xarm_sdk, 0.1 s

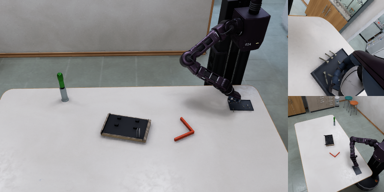R 289 -144 15, 1 2 -100, 1 100 2, 0, tips 15 34 90, 16 45 91, 6 37 58, -9 35 51, -18 34 47. Base. Camera 1550 -1029 1328, -73 17 -66, 22 97 1
arm.set_servo_cartesian([289.3, -143.6, 15.5, 178.7, 0.7, 179.4])
arm.set_gripper_position(0)
arm.move_thumb(14.7, 33.8, 89.8)
arm.move_index(15.8, 44.9, 91.1)
arm.move_middle(5.5, 36.5, 57.7)
arm.move_ring(-8.8, 34.9, 50.8)
arm.move_little(-18.2, 34.0, 46.5)
base.move(0.0, 0.0, 0.0)

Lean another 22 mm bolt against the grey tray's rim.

arm.set_servo_cartesian([275.3, -143.7, 17.3, 177.1, 5.0, 172.9])
arm.move_thumb(14.7, 34.8, 88.8)
arm.move_index(15.8, 43.0, 90.1)
arm.move_middle(5.5, 36.5, 57.6)
arm.move_ring(-8.9, 35.0, 50.5)
arm.move_little(-18.0, 34.0, 46.6)
base.move(0.1, 0.0, 0.0)
